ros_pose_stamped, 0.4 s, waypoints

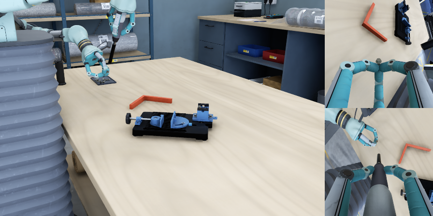R 455 19 299, -13 40 -91, 41 -81 -41, 22, tips 0 -19 145, 16 10 146, -16 9 146. L 433 146 106, 24 -73 -65, 10 -64 76, 1, tips 0 9 132, 7 -5 132, -6 -3 131. Base. Camera 49 -1140 438, 43 84 -34, 89 -46 -1
right_pose: {position: {x: 0.4547, y: 0.0189, z: 0.2993}, orientation: {x: -0.952, y: -0.220, z: 0.018, w: 0.213}}
right_gripper: {position: 0.0217}
right_thumb: {thumb_x: 0.0000, thumb_y: -0.0193, thumb_z: 0.1454}
right_index: {index_x: 0.0161, index_y: 0.0104, index_z: 0.1458}
right_middle: {middle_x: -0.0158, middle_y: 0.0087, middle_z: 0.1459}
left_pose: {position: {x: 0.4331, y: 0.1461, z: 0.1065}, orientation: {x: 0.902, y: 0.095, z: 0.087, w: 0.412}}
left_gripper: {position: 0.0005}
left_thumb: {thumb_x: 0.0000, thumb_y: 0.0090, thumb_z: 0.1320}
left_index: {index_x: 0.0074, index_y: -0.0046, index_z: 0.1321}
left_middle: {middle_x: -0.0062, middle_y: -0.0035, middle_z: 0.1310}
base: {forward: 0.0000, left: 0.0000, turn_left: 0.000}

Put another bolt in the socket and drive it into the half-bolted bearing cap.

right_pose: {position: {x: 0.4570, y: 0.0693, z: 0.2838}, orientation: {x: -0.911, y: -0.351, z: -0.014, w: 0.215}}
right_gripper: {position: 0.0072}
right_thumb: {thumb_x: 0.0020, thumb_y: 0.0057, thumb_z: 0.1314}
right_index: {index_x: -0.0139, index_y: -0.0116, index_z: 0.1217}
right_middle: {middle_x: 0.0092, middle_y: -0.0054, middle_z: 0.1298}
left_pose: {position: {x: 0.4335, y: 0.1481, z: 0.1068}, orientation: {x: 0.875, y: -0.215, z: 0.229, w: 0.368}}
left_gripper: {position: 0.0000}
left_thumb: {thumb_x: 0.0000, thumb_y: 0.0060, thumb_z: 0.1299}
left_index: {index_x: 0.0034, index_y: -0.0005, index_z: 0.1282}
left_middle: {middle_x: -0.0046, middle_y: -0.0029, middle_z: 0.1297}
base: {forward: 0.0000, left: -0.0001, turn_left: 0.000}
